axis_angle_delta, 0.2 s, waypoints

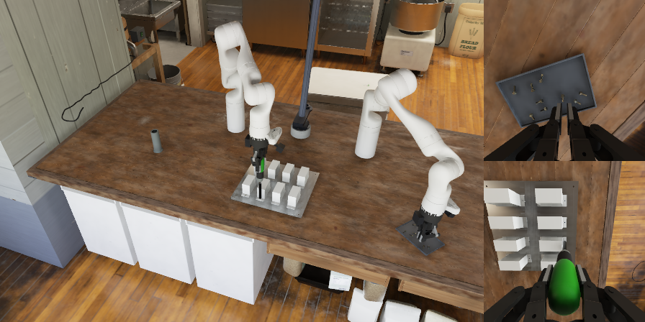R 537 -33 202, -1 0 -100, 100 -2 -1, 34. L 552 596 46, 0 0 -100, 85 53 0, 8. Camera 1689 368 1190, -72 -30 -62, -36 93 -3

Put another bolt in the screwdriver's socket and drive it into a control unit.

right position: 0.0 0.0 -0.3; rotation: 0.15 -0.99 0.00 0.1; gripper: 2.5
left position: 0.0 0.0 0.0; gripper: 0.9
